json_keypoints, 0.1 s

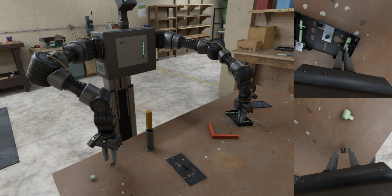R 463 -363 41, 0 0 -100, -84 -54 0, 31. L 638 394 28, 0 0 -100, 91 -42 0, 7. Base. Camera 1142 -629 624, -75 53 -39, 59 80 -5
{"right": {"points": [462.6, -363.4, 160.7, 484.3, -349.7, 40.7, 441.3, -377.3, 40.7]}, "left": {"points": [638.1, 394.5, 148.2, 650.7, 388.7, 28.2, 625.8, 400.1, 28.2]}, "base": [0.0, 0.0, 0.000]}

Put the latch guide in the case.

{"right": {"points": [462.5, -362.9, 161.0, 484.2, -349.3, 41.0, 441.2, -376.9, 41.0]}, "left": {"points": [632.2, 398.8, 148.0, 645.7, 395.1, 27.9, 617.9, 402.4, 28.0]}, "base": [0.0, 0.0, -0.001]}
